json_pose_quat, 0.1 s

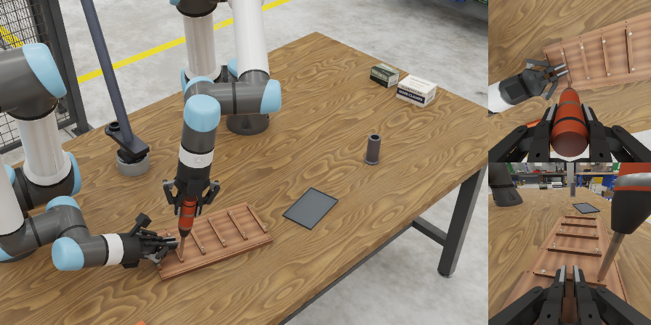R 379 -128 42, 9 90 -43, 99 -10 0, 10. L 444 -94 192, -10 -17 -98, 49 85 -20, 37. Camera 1312 -627 1140, -60 49 -63, 65 76 -2
{"right": {"position": [0.379, -0.128, 0.042], "rotation": [0.357, -0.630, -0.566, -0.395], "gripper": 0.010}, "left": {"position": [0.444, -0.094, 0.192], "rotation": [0.025, -0.257, -0.961, 0.095], "gripper": 0.037}}

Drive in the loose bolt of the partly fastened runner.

{"right": {"position": [0.379, -0.128, 0.039], "rotation": [0.356, -0.631, -0.567, -0.391], "gripper": 0.011}, "left": {"position": [0.440, -0.099, 0.191], "rotation": [0.020, -0.258, -0.962, 0.084], "gripper": 0.000}}
